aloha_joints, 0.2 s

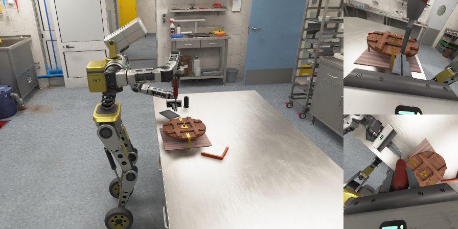R joints 92 6 -82 82 91 -98 16, 435 39 293, 0 0 -100, 87 -50 0, 31. L joints 22 25 -33 71 -60 70 -99, 435 50 110, 0 -99 -11, -100 0 0, 2. Torso joints 457. Base. Camera 214 -1779 926, 10 90 -42, 99 -11 -1
[0.379, 0.438, -0.573, 1.238, -1.049, 1.223, -1.724, 0.02, 1.599, 0.106, -1.438, 1.432, 1.580, -1.705, 0.278, 0.28, 0.457, 0.000, 0.000, 0.000]

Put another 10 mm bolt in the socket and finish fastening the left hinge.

[0.379, 0.438, -0.570, 1.242, -1.043, 1.224, -1.725, 0.00, 1.589, 0.110, -1.444, 1.439, 1.570, -1.696, 0.281, 0.00, 0.457, 0.000, 0.000, 0.000]
